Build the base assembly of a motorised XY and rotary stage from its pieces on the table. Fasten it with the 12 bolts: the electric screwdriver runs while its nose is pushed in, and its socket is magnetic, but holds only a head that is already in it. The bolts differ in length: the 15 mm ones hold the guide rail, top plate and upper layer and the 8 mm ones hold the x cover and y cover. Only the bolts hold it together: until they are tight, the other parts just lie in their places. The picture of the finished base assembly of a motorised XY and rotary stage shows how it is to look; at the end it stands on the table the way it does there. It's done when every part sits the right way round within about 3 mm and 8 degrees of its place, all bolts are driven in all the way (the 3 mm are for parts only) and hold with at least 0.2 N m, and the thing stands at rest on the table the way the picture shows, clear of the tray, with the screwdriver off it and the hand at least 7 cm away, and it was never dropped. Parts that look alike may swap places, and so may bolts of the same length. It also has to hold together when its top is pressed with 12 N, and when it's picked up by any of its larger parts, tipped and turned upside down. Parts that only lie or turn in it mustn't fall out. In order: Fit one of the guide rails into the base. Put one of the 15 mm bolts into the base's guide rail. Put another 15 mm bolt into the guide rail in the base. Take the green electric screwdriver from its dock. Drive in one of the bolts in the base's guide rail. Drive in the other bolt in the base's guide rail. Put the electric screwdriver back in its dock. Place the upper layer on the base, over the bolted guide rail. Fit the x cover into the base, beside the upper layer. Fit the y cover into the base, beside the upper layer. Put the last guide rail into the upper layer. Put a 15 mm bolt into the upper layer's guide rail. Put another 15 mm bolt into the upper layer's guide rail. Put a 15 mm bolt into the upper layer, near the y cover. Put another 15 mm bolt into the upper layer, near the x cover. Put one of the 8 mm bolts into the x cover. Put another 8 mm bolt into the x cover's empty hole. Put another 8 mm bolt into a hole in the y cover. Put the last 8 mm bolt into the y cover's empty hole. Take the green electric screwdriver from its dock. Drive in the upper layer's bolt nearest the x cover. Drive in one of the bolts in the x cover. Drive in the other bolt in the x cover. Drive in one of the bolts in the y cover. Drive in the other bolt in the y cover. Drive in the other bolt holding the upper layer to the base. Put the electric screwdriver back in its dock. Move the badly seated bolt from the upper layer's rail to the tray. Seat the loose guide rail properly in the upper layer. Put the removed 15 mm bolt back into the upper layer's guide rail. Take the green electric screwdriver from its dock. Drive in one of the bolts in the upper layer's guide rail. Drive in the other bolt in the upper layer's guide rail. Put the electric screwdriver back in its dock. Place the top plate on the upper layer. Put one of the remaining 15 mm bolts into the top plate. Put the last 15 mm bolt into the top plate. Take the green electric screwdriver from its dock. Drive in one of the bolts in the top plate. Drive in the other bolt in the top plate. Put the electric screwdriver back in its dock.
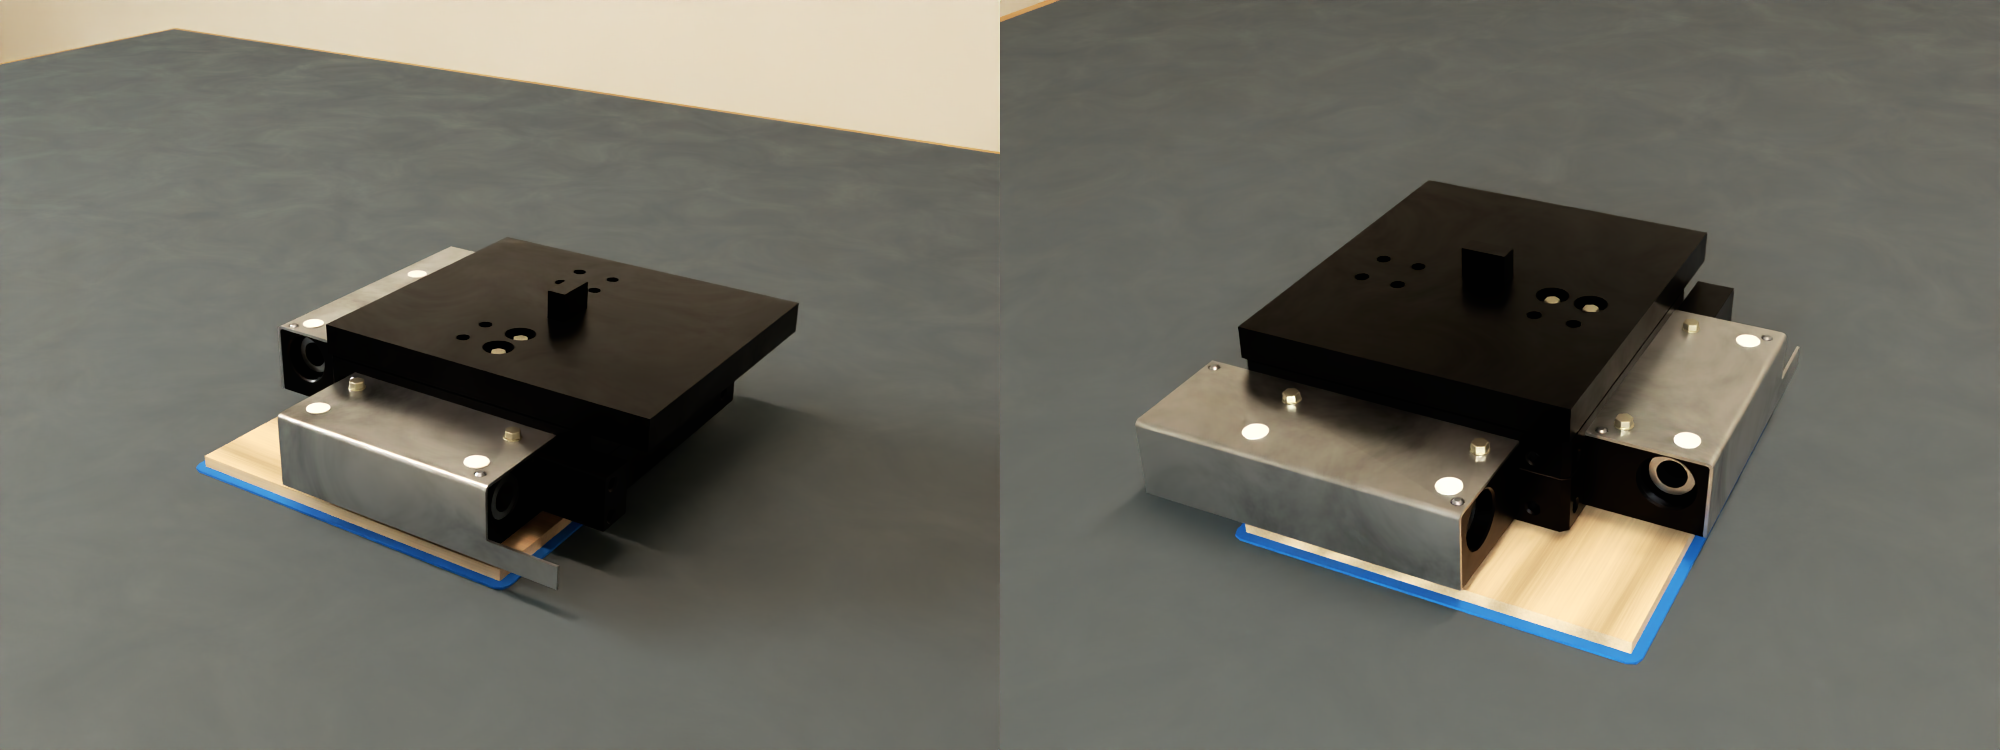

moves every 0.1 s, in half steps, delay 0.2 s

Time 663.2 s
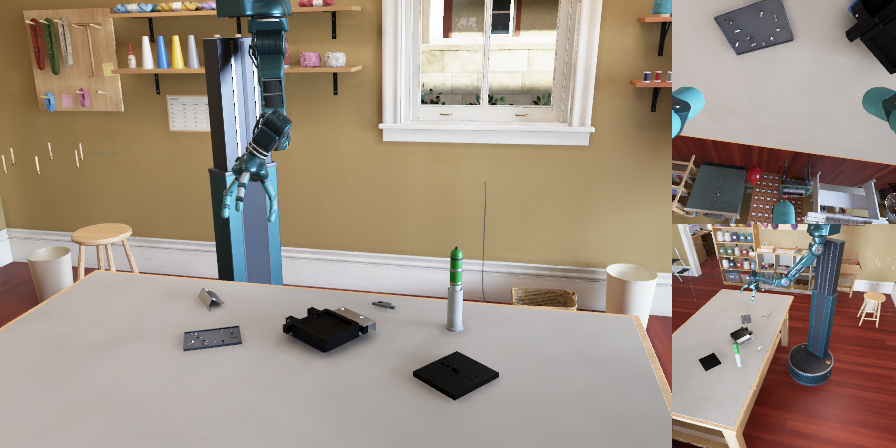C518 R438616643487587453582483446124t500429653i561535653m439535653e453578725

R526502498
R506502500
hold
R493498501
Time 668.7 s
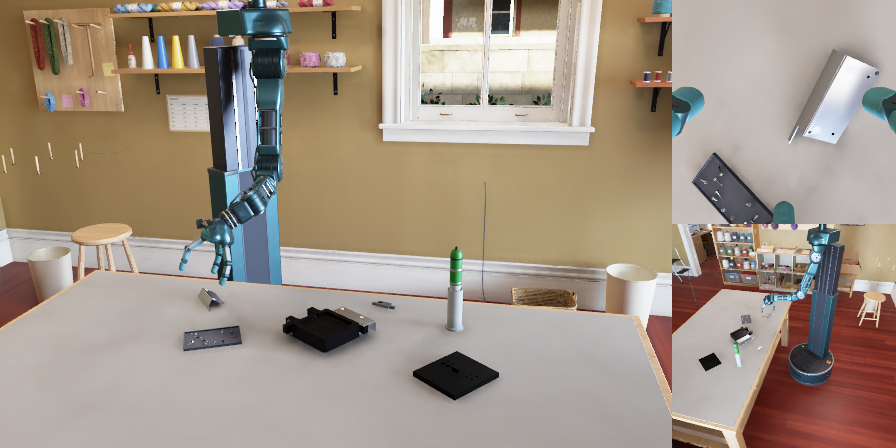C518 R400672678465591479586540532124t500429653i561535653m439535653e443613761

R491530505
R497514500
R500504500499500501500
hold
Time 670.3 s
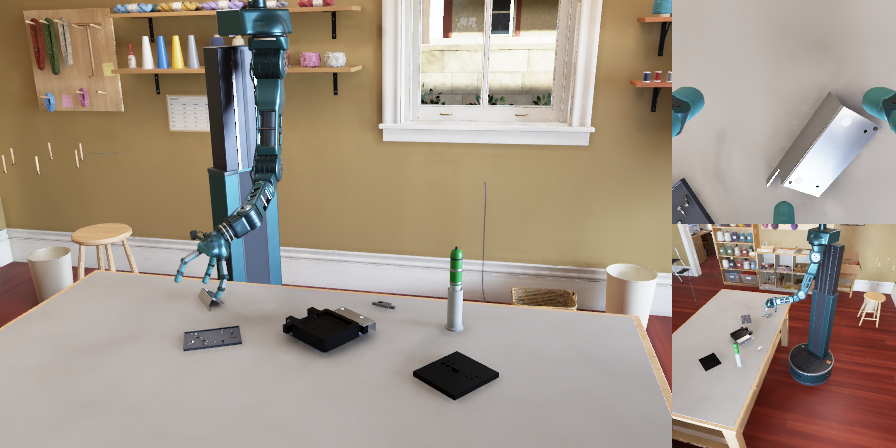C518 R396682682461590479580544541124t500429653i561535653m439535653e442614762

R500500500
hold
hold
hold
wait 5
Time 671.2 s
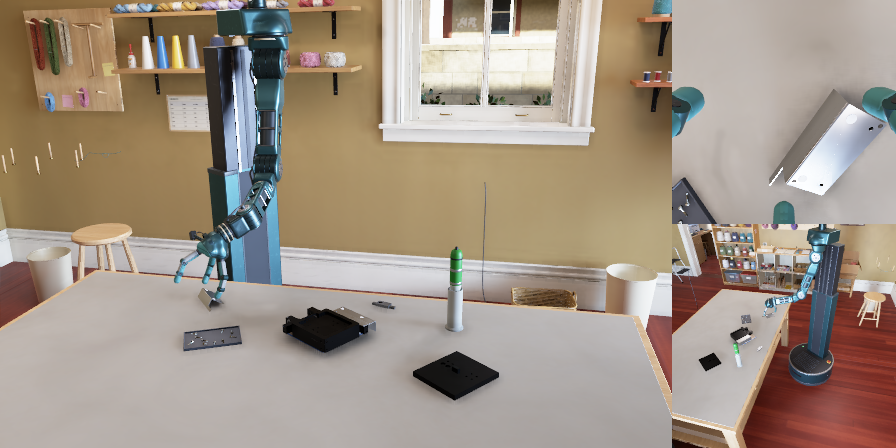C518 R395682681462590480580543542124t500429653i561535653m439535653e442613761

R500508500
R500518500
R500524500
R500526500
R501520499
R501514499
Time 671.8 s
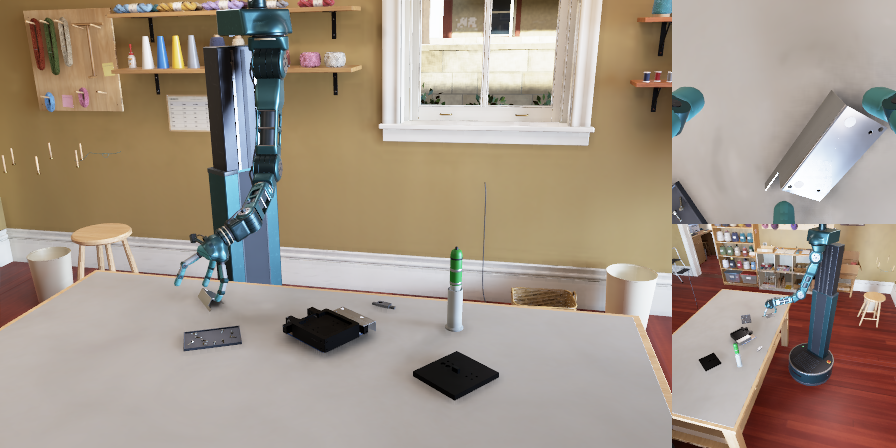C518 R395685681462590480580543542124t500429653i561535653m439535653e441613760

R500508500
hold
hold
hold
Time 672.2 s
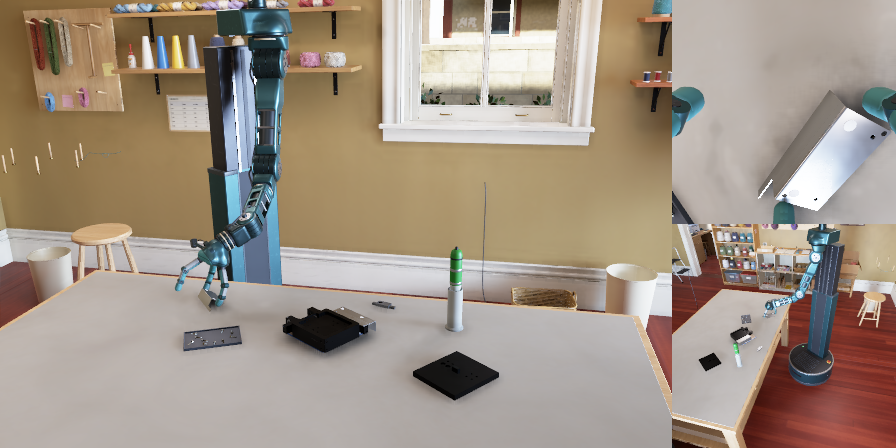C518 R396688681462590480580543542124t500429653i561535653m439535653e441612758

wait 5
Rt500507500i497498500m504498500
hold
hold
Ri497498500m504498500
Rm504498500
Rt500501500i497498500m504498500
Rt500502500i497498500m504498500
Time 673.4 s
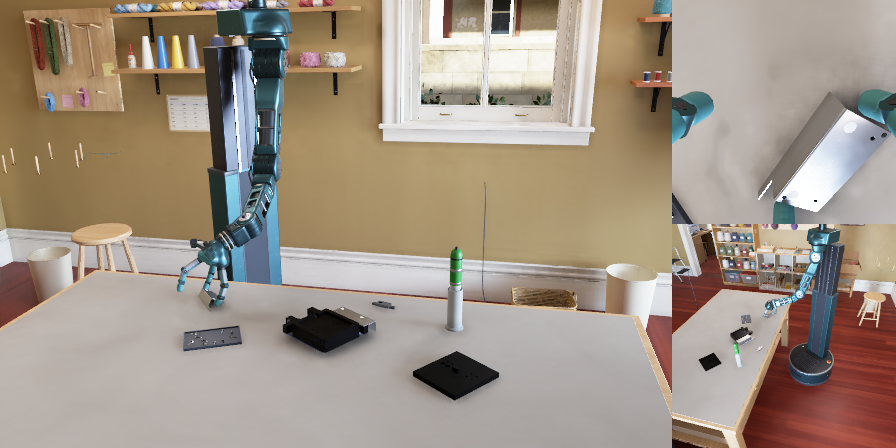C518 R395688681462590480580543542113t500436653i557533653m444532653e441612758

Rt500503500m499500500
R500500500t500503500i501501500
Rt500503500
Rt500503500
hold
Rt500502500i501501500
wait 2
Rt500501500
Ri501501500
Rt500497500i499500500m502499500
Rt500498500i498499500m503498500
hold
Ri498499500
Rt500501500i498499500m502499500
hold
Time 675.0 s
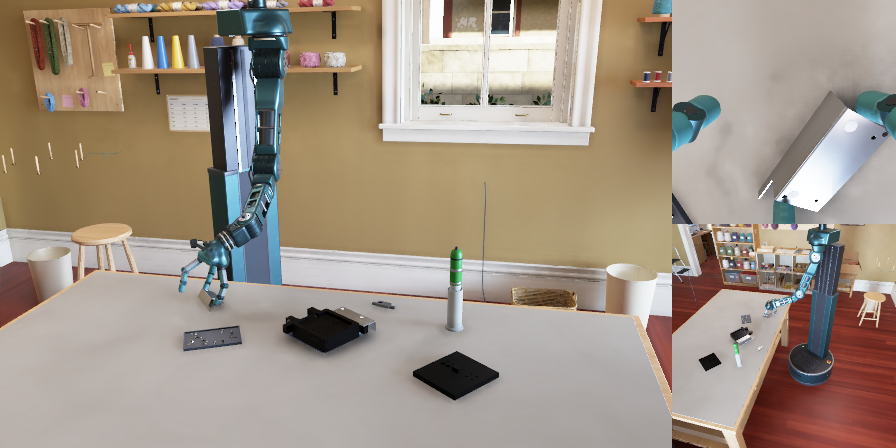C518 R395688681462590480580543542106t500441652i556532653m446531652e441612757

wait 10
R500500500501500499500
R499500499503500494500
R496498496506500489500
R493498496509500483500
R490498495512500478500
R490498495515500472500
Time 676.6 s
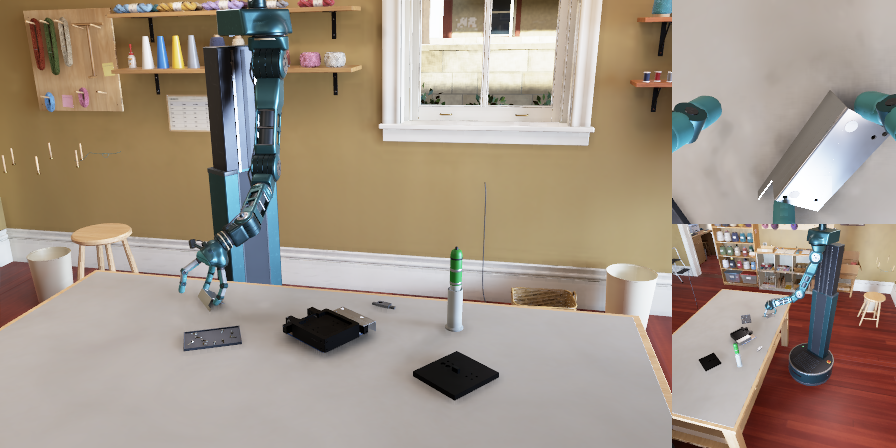C518 R395688681465592482581539543106t500442652i556532653m446531652e440612757

R489496494515500469500
R487498493517500468500
R487498493517500468500
R489496494517500468500
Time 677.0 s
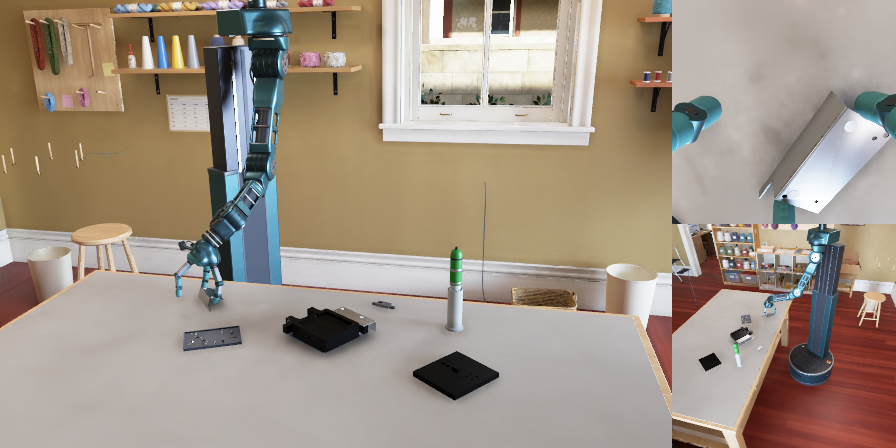C518 R394688680482598491587520545106t500442653i556532653m446531652e436610752

R490490495515500469500
R492474494512500475500
R493462496509500483500
R497462500
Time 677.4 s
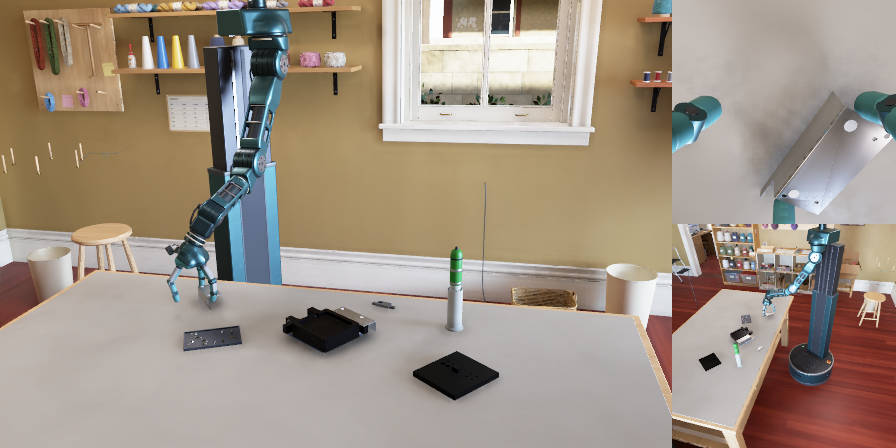C518 R392688679505600502588495546106t500442653i556532653m446531652e428604743

R501468501
R501482501
hold
R500500500
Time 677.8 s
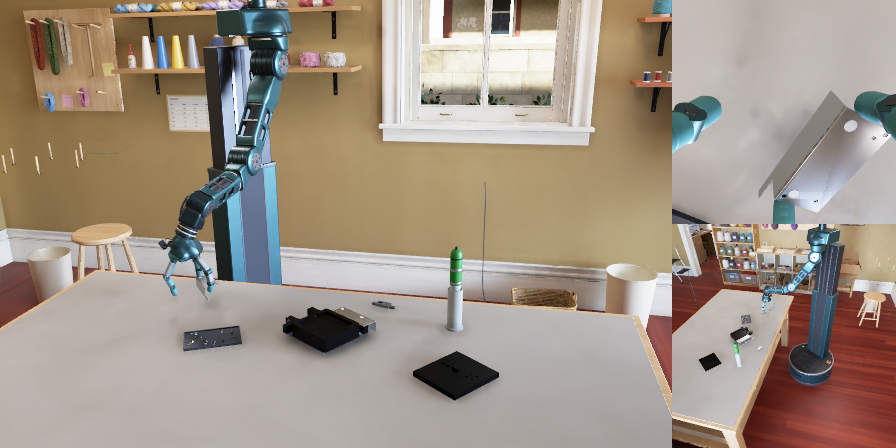C518 R392681679512599506588487546106t500442653i556532653m446531652e426602741

hold
hold
hold
hold
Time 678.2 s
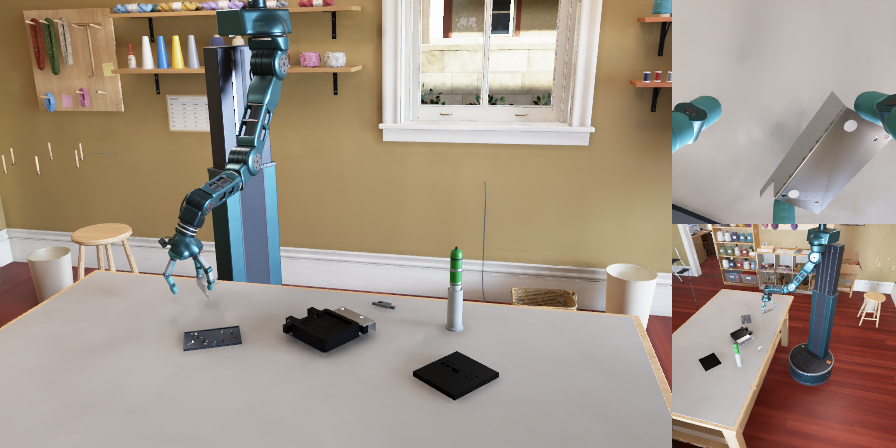C518 R392680679512599506588487546106t500442653i556532653m446531652e426603742

hold
hold
hold
hold
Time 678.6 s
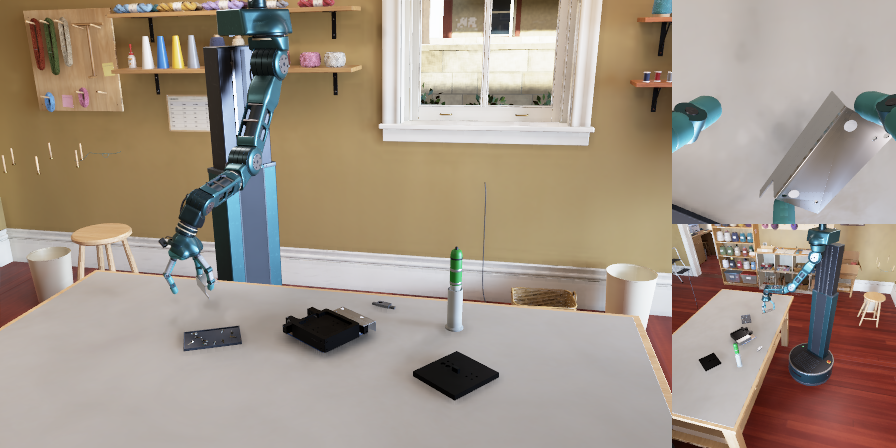C518 R392680679512599506588487546106t500442653i556532653m446531652e426603742

hold
hold
hold
hold
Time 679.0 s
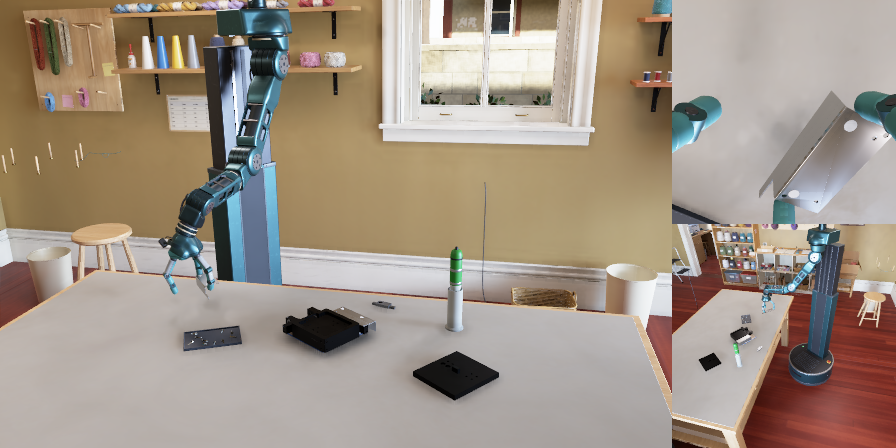C518 R392680679512599506588487546106t500442653i556532653m446531652e426603742

hold
hold
hold
hold
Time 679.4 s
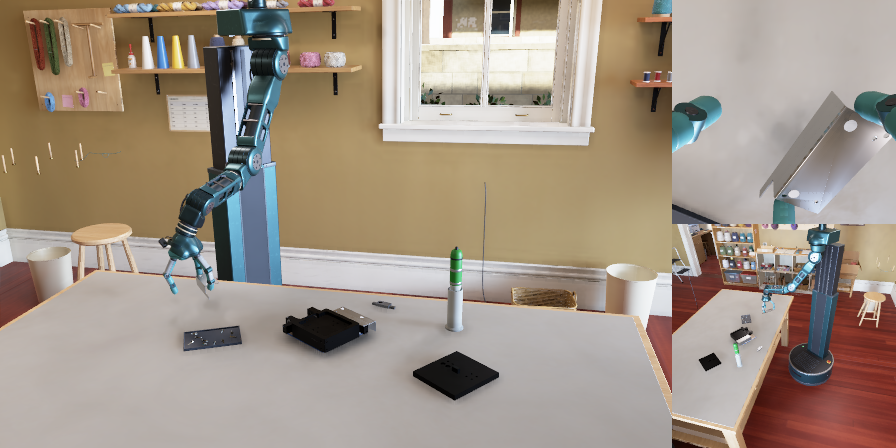C518 R392680679512599506588487546106t500442653i556532653m446531652e426603742

hold
R500498500
R500488500e499490499
R500472500e499472499
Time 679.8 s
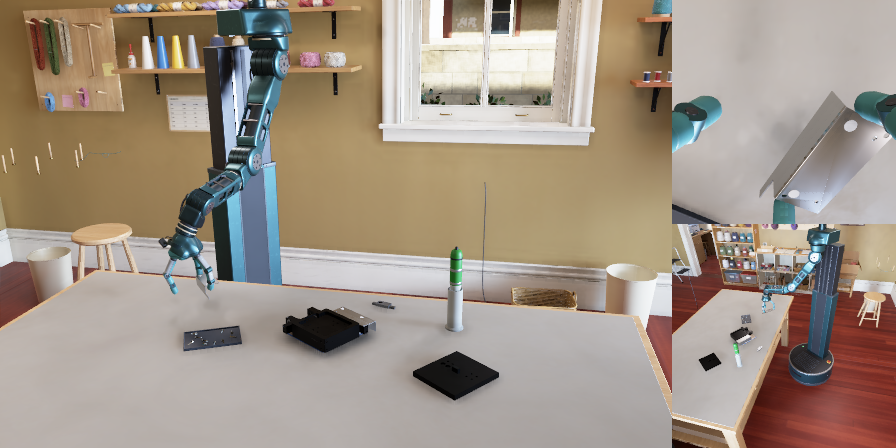C518 R392680679512599506588487546106t500442653i556532653m446531652e426603742

R500454500e499454499
R500448500e499446499
R501448501e499446499
R501456501e499452499
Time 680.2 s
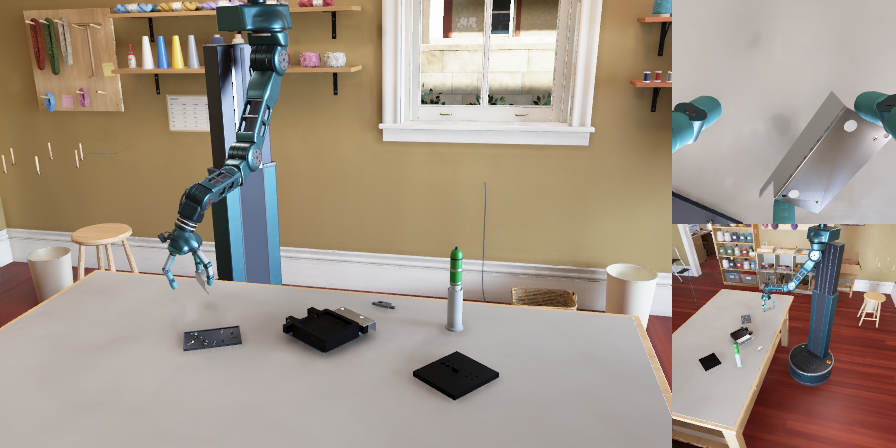C518 R392675678512599506588487546106t500442653i556532653m446531652e426598742

R500470500
hold
hold
hold
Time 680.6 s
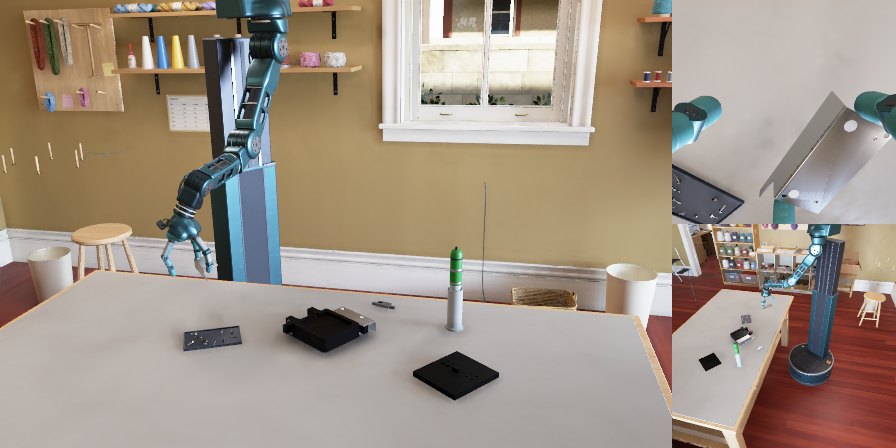C518 R392666678512599506588487546106t500442653i556532653m446531652e426589742

hold
hold
hold
B500500500
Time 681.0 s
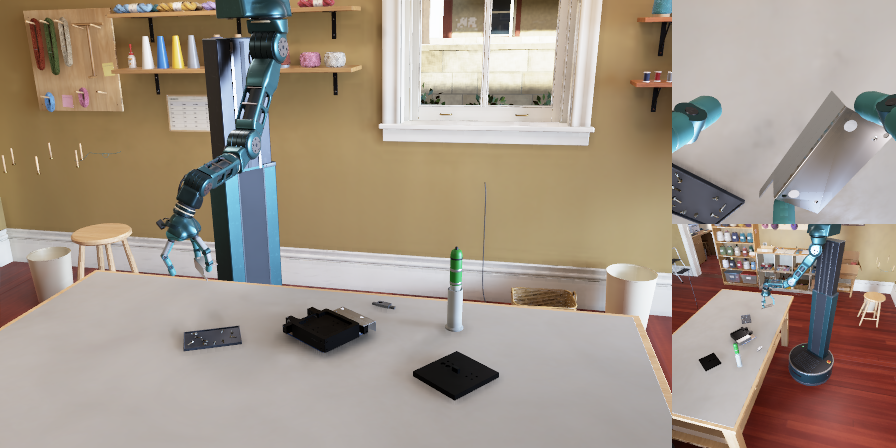C518 R392666678512599506588487546106t500442653i556532653m446531652e426589742

B501500500
B503500500
B504500499
R500500500 B505500498
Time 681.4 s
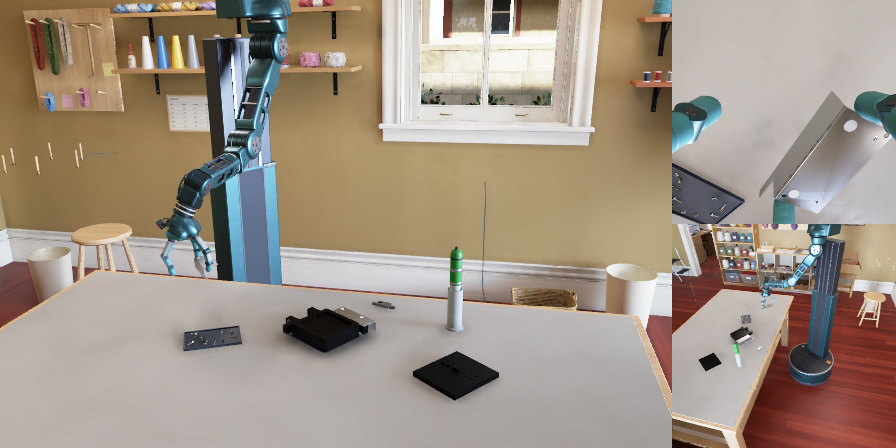C518 R392665678512599506588487546106t500442653i556532653m446531652e427589742

R499500501 B506500498
B508500499
B509500498
B509500498
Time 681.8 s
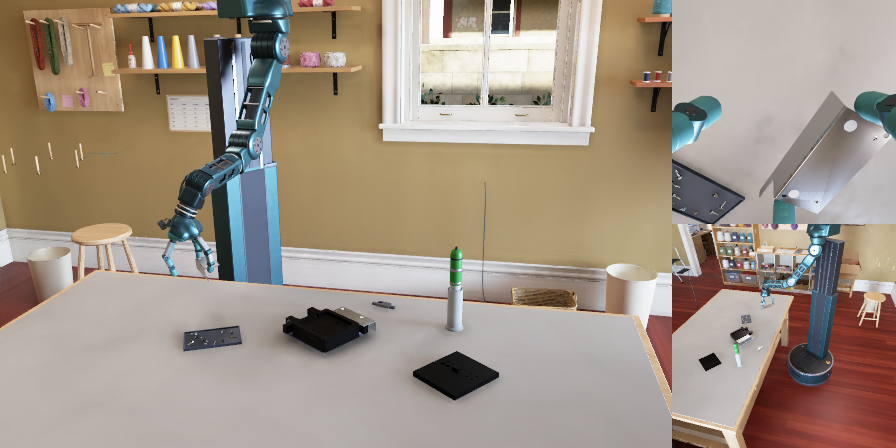C518 R393666677512599506588487546106t500442653i556532653m446531652e428589740

B510500498
B511500498
B511500498
B511500498
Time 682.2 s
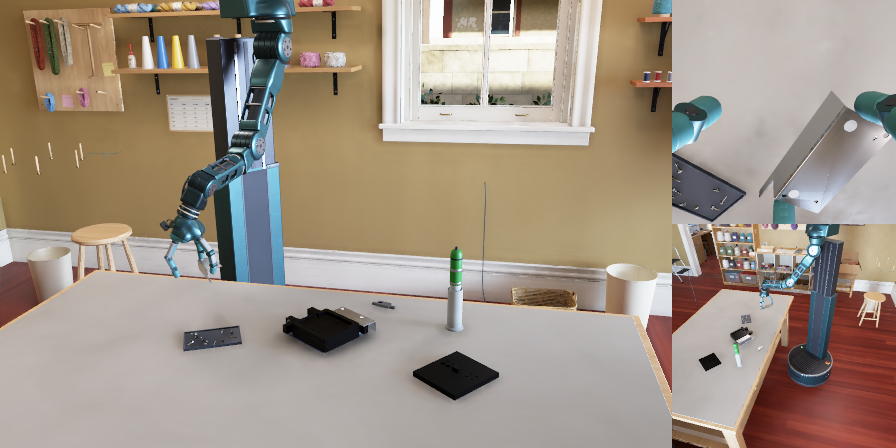C518 R396666674512599506588487546106t500442653i556532653m446531652e431589738

B511500498
B511500498
B511500498
B510500499
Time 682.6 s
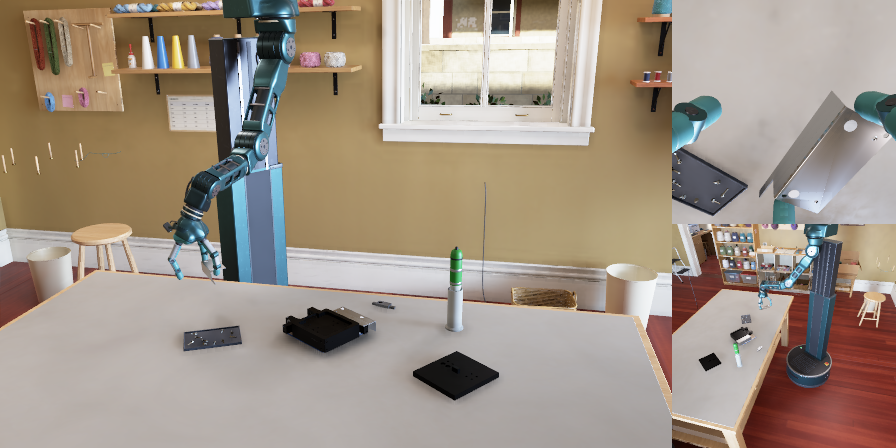C518 R399666671512599506588487546106t500442653i556532653m446531652e434589734

B510500499
B509500499
R500498500 B508500499
B507500499
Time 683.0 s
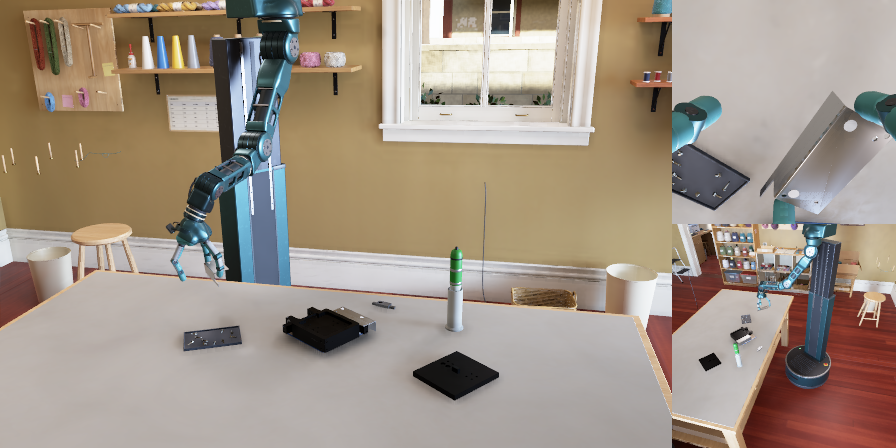C518 R402666668512599506588487546106t500442653i556532653m446531652e436589731

B506500500
R503500500 B504500500
B503500501
hold
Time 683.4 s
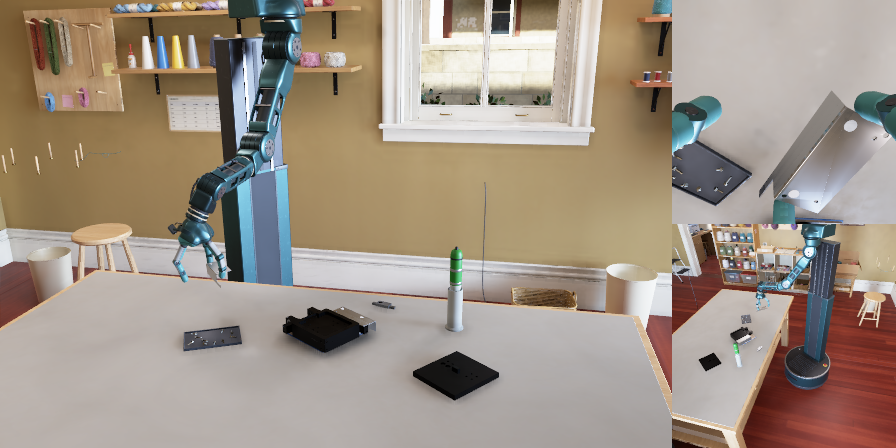C518 R403665666512599506588487546106t500442653i556532653m446531652e438589729

R501498499
B501500501
R500498500 B502500501
B504500501
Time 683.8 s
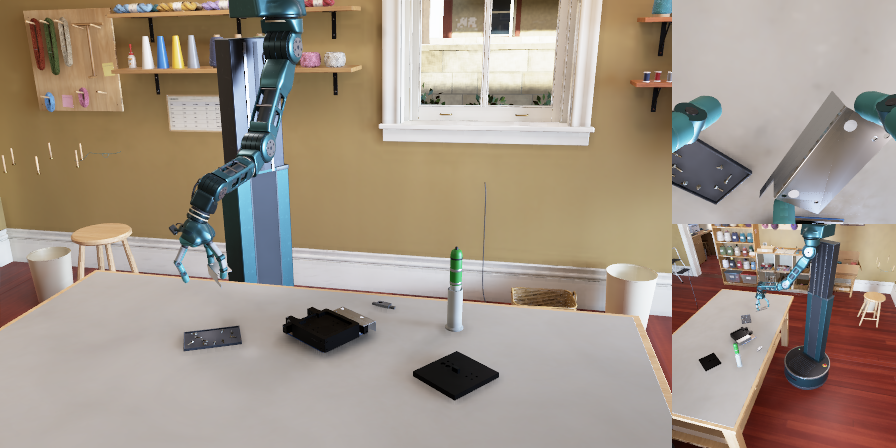C518 R404666665512599506588487546106t500442653i556532653m446531652e439589728

B505500500
R500500500 B506500500
B507500499
B508500499
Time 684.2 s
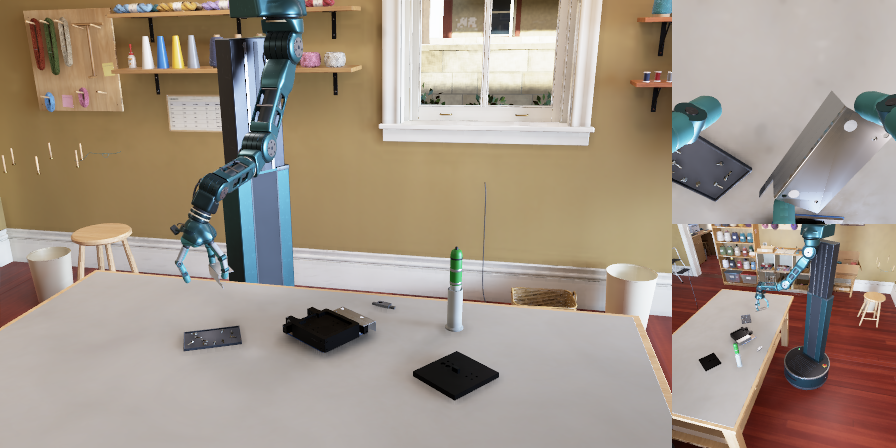C518 R406665664512599506588487546106t500442653i556532653m446531652e440589727

R497500500 B509500499
B510500499
B511500499
B511500499
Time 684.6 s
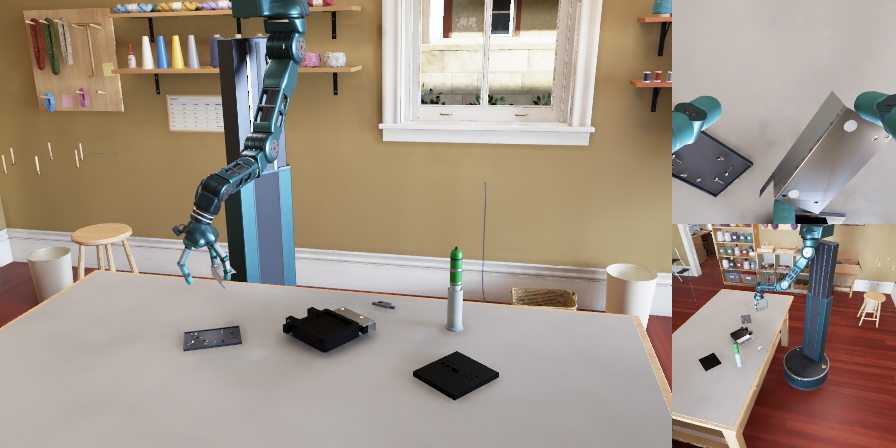C518 R408666662512599506588487546106t500442653i556532653m446531652e442589725

B511500499
B511500499
B511500499
B511500499
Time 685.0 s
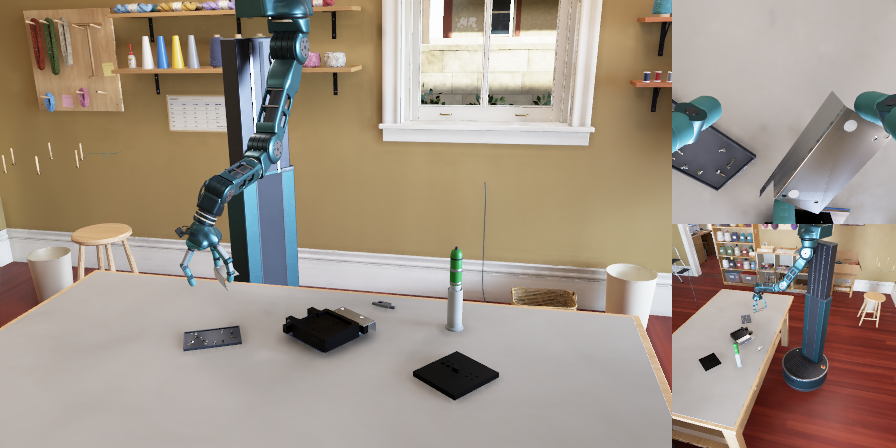C518 R410666658512599506588487546106t500442653i556532653m446531652e445589722

R501498501 B510500500
B510500500
B509500500
B509500500
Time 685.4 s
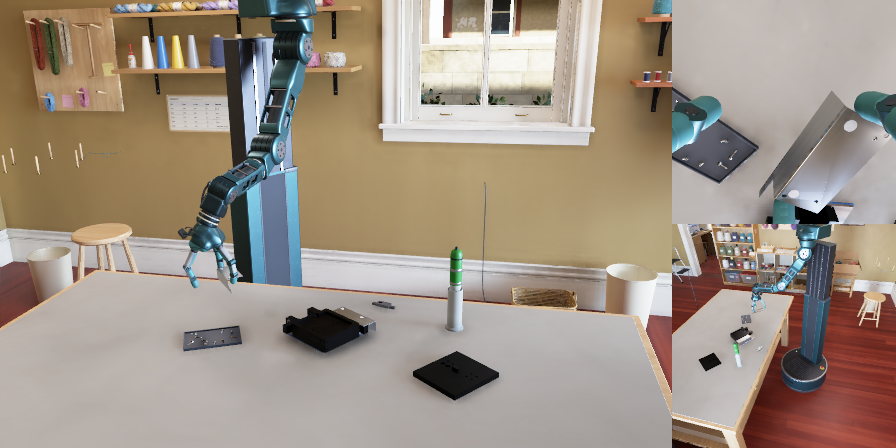C518 R413665655512599506588487546106t500442653i556532653m446531652e448589718

R500500500 B507500501
B506500501
R501500499 B505500501
B504500501
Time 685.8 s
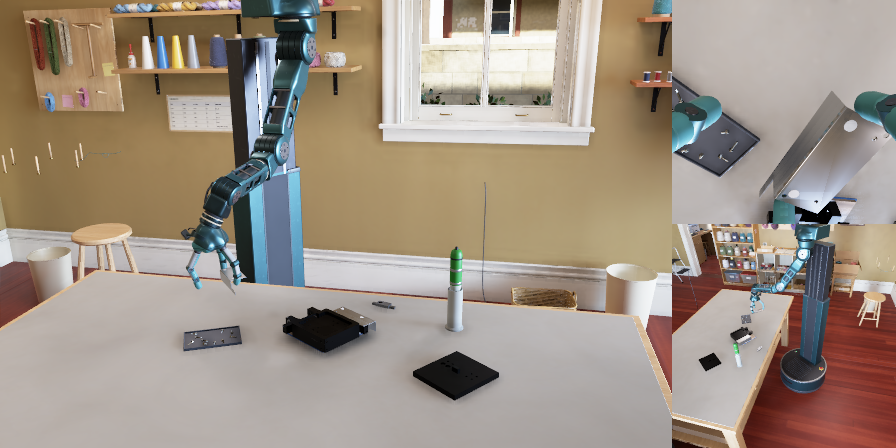C518 R416665653512599506588487546106t500442653i556532653m446531652e451589716

R500498500
hold
B501500500
B502500501
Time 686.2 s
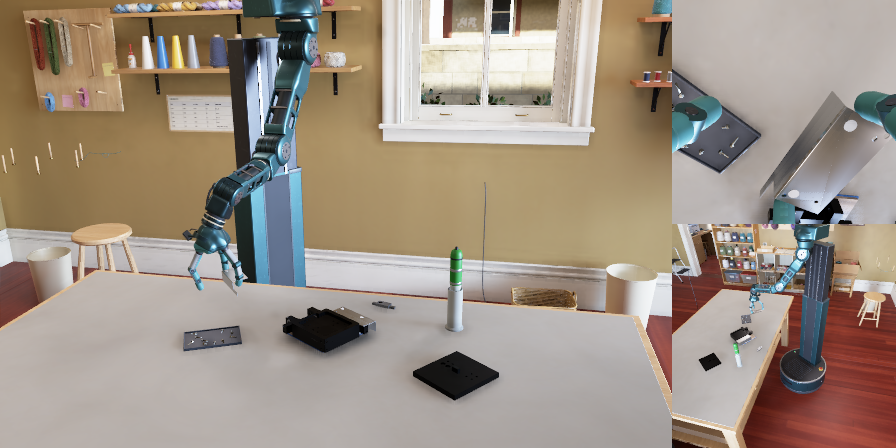C518 R417666651512599506588487546106t500442653i556532653m446531652e452589715

B503500500
B504500500
B506500500
B507500500
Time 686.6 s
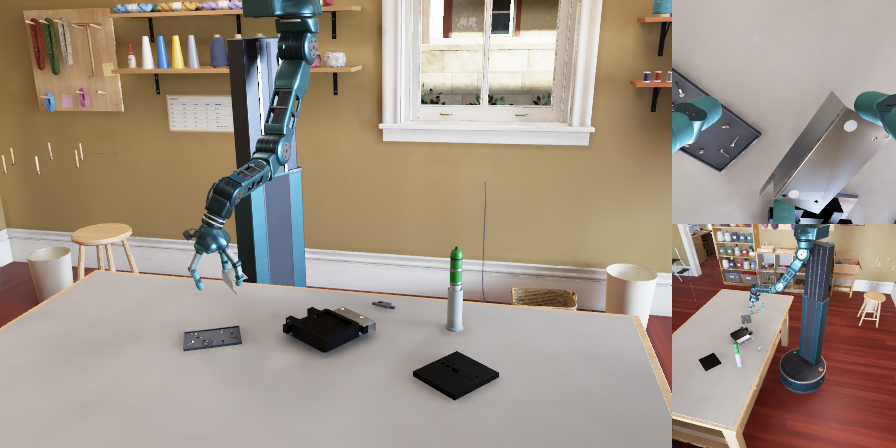C518 R417665651512599506588487546106t500442653i556532653m446531652e452589714

B508500499
B509500499
R499500501 B510500499
B510500499
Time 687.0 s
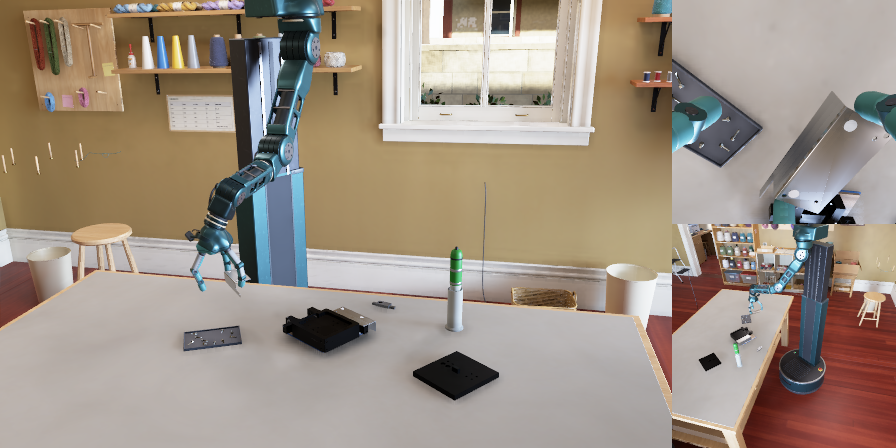C518 R419665649512599506588487546106t500442653i556532653m446531652e454589712

B510500499
B511500500
B511500500
B511500500
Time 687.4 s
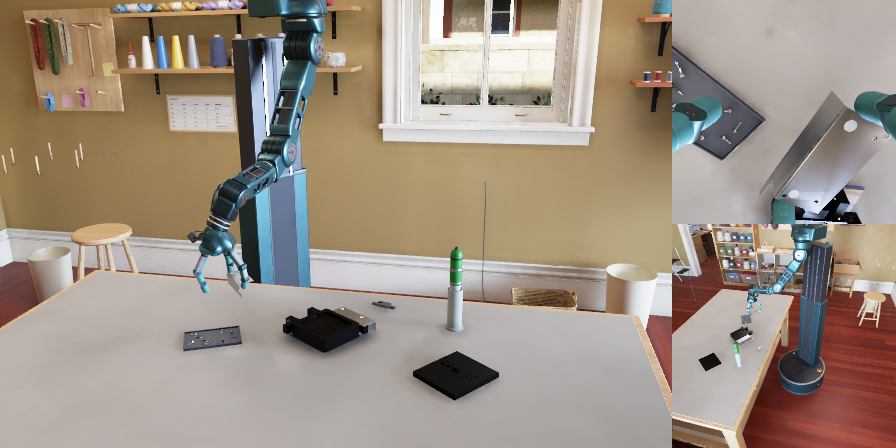C518 R422666646512599506588487546106t500442653i556532653m446531652e457589709

B511500500
B511500500
B510500500
B510500500
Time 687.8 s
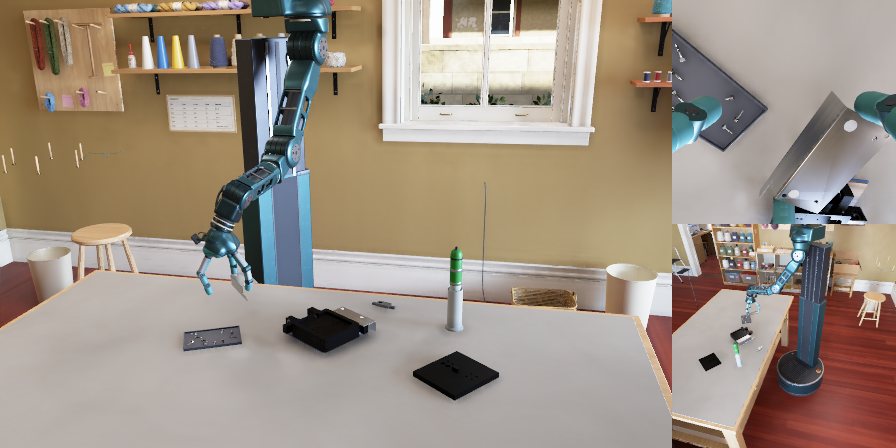C518 R425666643512599506588487546106t500442653i556532653m446531652e460589706

B509500500
B508500500
B506500500
B505500500
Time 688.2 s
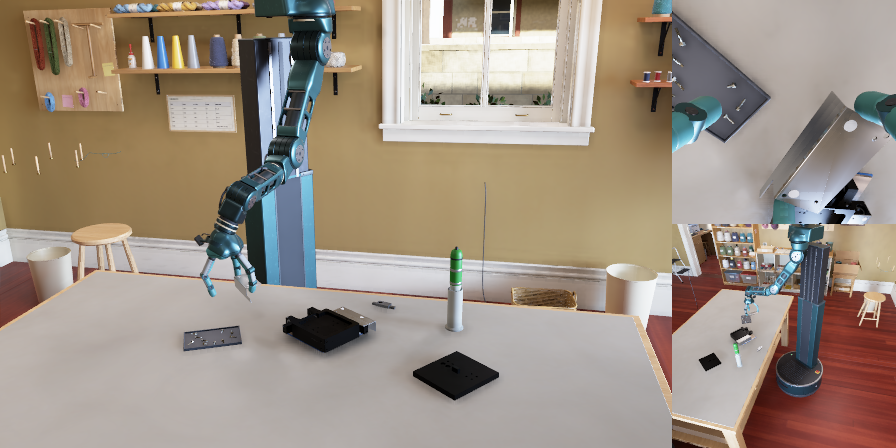C518 R428666640512599506588487546106t500442653i556532653m446531652e463589703

B504500500
B503500500
hold
R503498500
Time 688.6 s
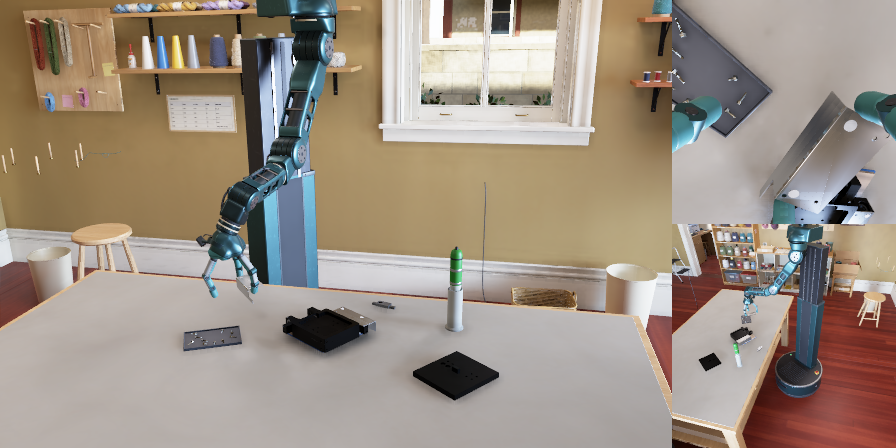C518 R429666638512599506588487546106t500442653i556532653m446531652e464589701

B502500501
hold
R501500499 B504500501
R500502500 B505500500
